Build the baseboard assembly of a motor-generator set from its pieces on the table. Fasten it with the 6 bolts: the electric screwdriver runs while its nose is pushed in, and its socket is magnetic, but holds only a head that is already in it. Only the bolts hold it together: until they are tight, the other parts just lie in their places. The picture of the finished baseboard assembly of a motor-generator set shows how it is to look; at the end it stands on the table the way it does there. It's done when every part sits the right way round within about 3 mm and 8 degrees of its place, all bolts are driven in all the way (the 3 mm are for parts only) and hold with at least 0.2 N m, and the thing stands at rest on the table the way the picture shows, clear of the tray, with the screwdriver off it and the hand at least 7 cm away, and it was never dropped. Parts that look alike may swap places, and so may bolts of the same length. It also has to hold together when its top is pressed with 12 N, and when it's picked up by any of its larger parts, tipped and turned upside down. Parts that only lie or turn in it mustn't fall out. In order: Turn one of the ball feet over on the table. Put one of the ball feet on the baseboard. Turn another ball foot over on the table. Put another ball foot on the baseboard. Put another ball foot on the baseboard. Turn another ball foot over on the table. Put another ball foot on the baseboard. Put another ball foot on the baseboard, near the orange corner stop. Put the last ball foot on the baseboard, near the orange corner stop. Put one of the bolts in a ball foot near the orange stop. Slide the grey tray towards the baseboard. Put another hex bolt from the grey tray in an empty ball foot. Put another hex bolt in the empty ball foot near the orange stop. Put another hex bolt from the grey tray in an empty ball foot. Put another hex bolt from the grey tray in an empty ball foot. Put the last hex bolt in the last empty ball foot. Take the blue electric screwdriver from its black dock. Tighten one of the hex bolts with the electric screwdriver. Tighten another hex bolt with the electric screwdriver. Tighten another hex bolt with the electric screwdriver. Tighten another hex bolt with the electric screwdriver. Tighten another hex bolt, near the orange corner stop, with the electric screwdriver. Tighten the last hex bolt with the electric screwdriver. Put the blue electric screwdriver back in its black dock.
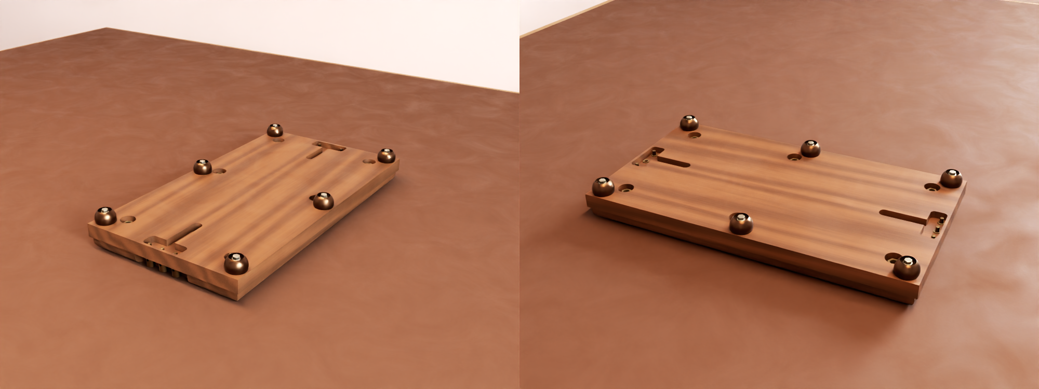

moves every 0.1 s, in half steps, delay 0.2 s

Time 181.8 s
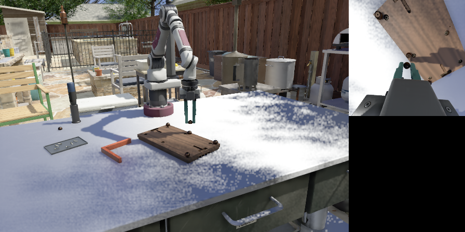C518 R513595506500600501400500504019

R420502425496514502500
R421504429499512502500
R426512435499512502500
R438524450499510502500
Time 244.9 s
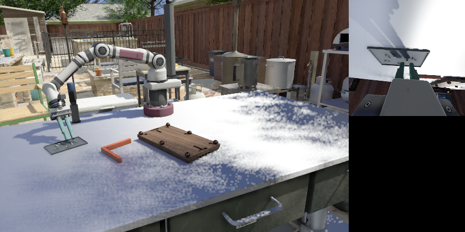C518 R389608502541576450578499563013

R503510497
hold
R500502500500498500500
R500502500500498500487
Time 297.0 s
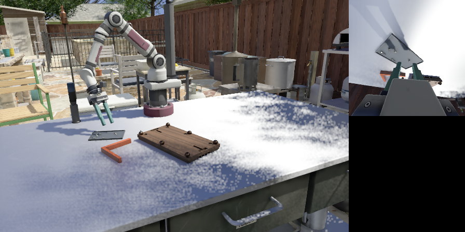C518 R425601530542581459571499570030

hold
hold
hold
hold
hold
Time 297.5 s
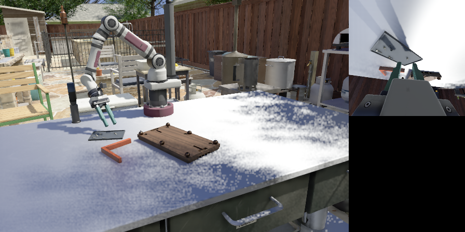C518 R426602530545576454571500570030

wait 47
R501502498500500500483
R508510493
R516520487
R521528481
R522530479
R514526486
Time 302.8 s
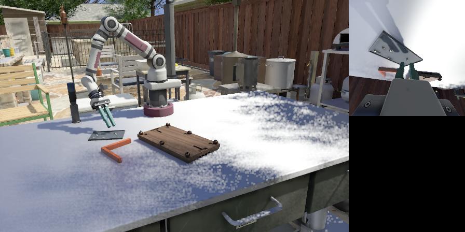C518 R428605528546576454571500570013

R508518493
R503512497
R501508498
hold
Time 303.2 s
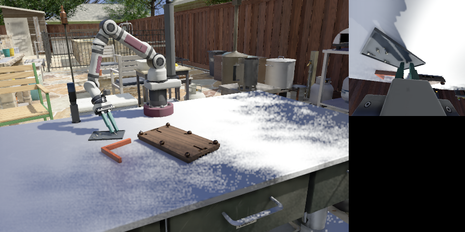C518 R431610525546576454571500570013

hold
R500502500500502500486
hold
R500502500500500500500
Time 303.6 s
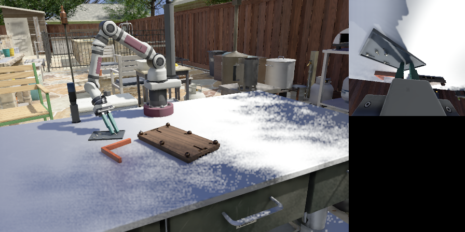C518 R431610525546576454572499570014

hold
hold
hold
hold
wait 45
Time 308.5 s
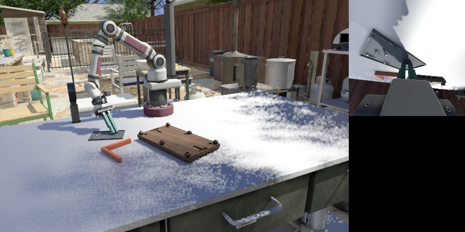C518 R431610525546576454572499570006

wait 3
R501494498
R501480498
R503454500502500501500
R507424498503498503500
R529422495512490510500
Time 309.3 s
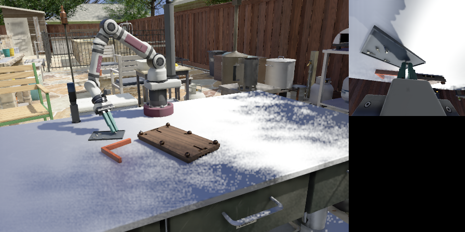C518 R431606525545577454572500570006

R559444491525482523500
R581468489535476536500
R590484490539472541500
R589492495536472545500
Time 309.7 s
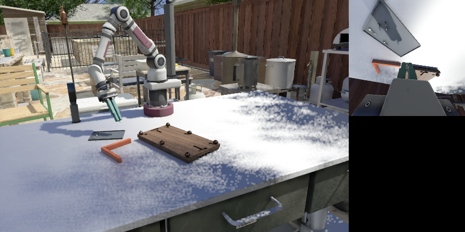C518 R441594524535589471564499576006

R588494499533472545500
R587494504529472547500
R587496506528474548500
R586498511525474551500
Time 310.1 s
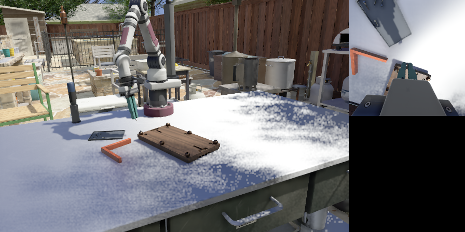C518 R457593523511599496551498586006

R586498515523472552500
R582496520520472552500
R580498526518474554500
R573502528514476553500
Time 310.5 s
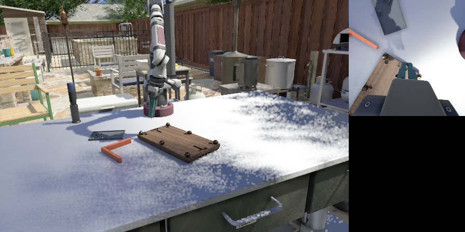C518 R476591526468594512532498595006

R566510530512476548500
R550520525508482538500
R527530514505490519500
R511526506502498507500
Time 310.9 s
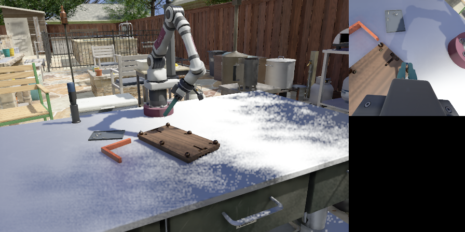C518 R489592531439578512518499598006

R503514503502500501500
hold
hold
hold
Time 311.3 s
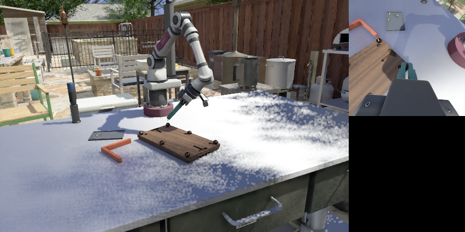C518 R491596532434574512515498599006

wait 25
R500502500
R500506500
R500510500
R500512500
R500510500
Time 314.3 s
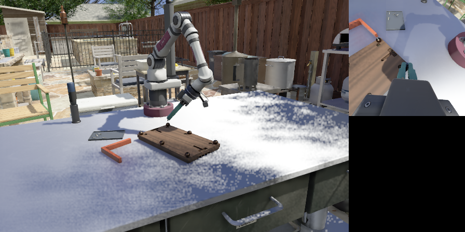C518 R491597532434574512515498599006

R500506500
R500504500
R500504500
R500504500
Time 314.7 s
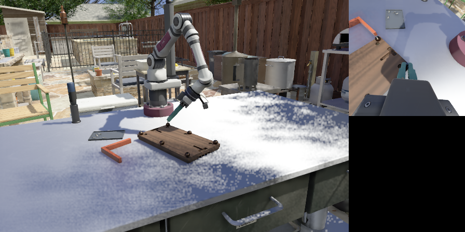C518 R491599532434574512516498599006

hold
R500502500
R500502500
R500504500
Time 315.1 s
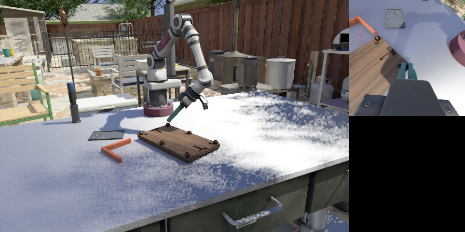C518 R491600532434574512515498599006

hold
R500502500
R500502500
R500504500
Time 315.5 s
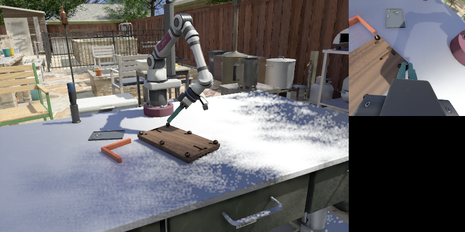C518 R491600532434574512515498599006

hold
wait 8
R500502500
hold
R500502500
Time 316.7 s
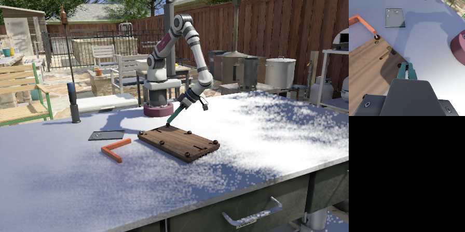C518 R491601532434574512516498599006

hold
hold
R500500500500500500514
R500500500500500500509
hold
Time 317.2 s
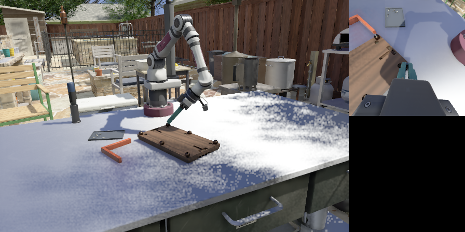C518 R491601532434574512516498599006

hold
hold
hold
hold
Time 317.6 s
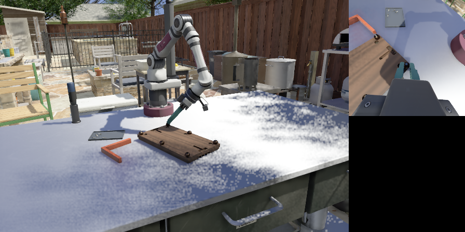C518 R491601532434574512516498599015

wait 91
R500496500
R500484500
R494470495501500496504
R479460485505502484500
R459460472510504469503
